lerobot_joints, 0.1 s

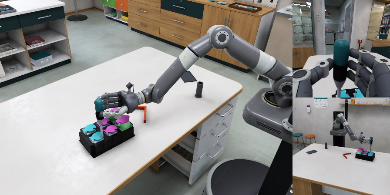R joints -28 54 21 87 124 57 -94, 596 681 241, 31 95 1, 95 -31 0, 29, tips 0 -28 175, 30 24 177, 0 24 178, -30 24 178. Torso joints 681. Base. Camera -129 1197 915, 55 -61 -57, -74 -67 1
{"j1.pos": -28.5, "j2.pos": 54.3, "j3.pos": 20.9, "j4.pos": 87.5, "j5.pos": 123.7, "j6.pos": 56.8, "j7.pos": -94.5, "grip.pos": 19, "thumb_x.pos": 0.0, "thumb_y.pos": -28.5, "thumb_z.pos": 175.4, "index_x.pos": 30.3, "index_y.pos": 24.4, "index_z.pos": 177.3, "middle_x.pos": 0.0, "middle_y.pos": 24.3, "middle_z.pos": 177.8, "ring_x.pos": -30.3, "ring_y.pos": 24.1, "ring_z.pos": 178.0, "t1.pos": 680.6, "forward.pos": 0.0, "left.pos": 0.0, "turn_left.pos": 0.0}

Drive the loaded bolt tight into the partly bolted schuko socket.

{"j1.pos": -28.6, "j2.pos": 54.6, "j3.pos": 20.9, "j4.pos": 87.2, "j5.pos": 123.7, "j6.pos": 56.5, "j7.pos": -94.3, "grip.pos": 10, "thumb_x.pos": 0.0, "thumb_y.pos": -4.8, "thumb_z.pos": 167.0, "index_x.pos": 30.3, "index_y.pos": 12.4, "index_z.pos": 173.4, "middle_x.pos": 0.0, "middle_y.pos": 10.0, "middle_z.pos": 173.1, "ring_x.pos": -30.3, "ring_y.pos": 9.0, "ring_z.pos": 173.1, "t1.pos": 680.4, "forward.pos": 0.0, "left.pos": 0.0, "turn_left.pos": 0.0}
